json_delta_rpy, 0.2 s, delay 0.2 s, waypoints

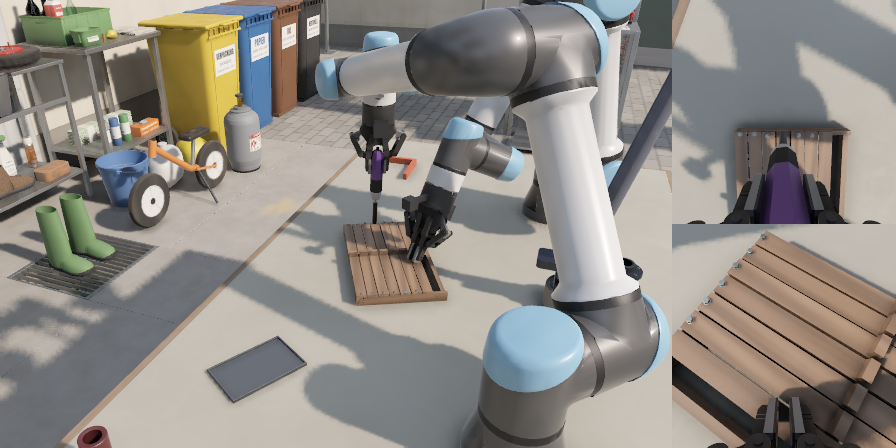R 323 -17 813, 22 38 -90, 87 -50 0, 9. L 465 -155 948, 2 -1 -100, -90 -44 -1, 28. Camera 72 1046 1454, 34 -82 -47, -93 -38 -2

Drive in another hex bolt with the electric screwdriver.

{"right": {"position": {"x": -0.9, "y": 0.1, "z": -8.0}, "rotation": {"roll": -0.6, "pitch": 0.5, "yaw": -0.3}, "grip": 0.11}, "left": {"position": {"x": 0.3, "y": 0.5, "z": -6.6}, "rotation": {"roll": 0.5, "pitch": -0.2, "yaw": 0.5}, "grip": 0.21}}
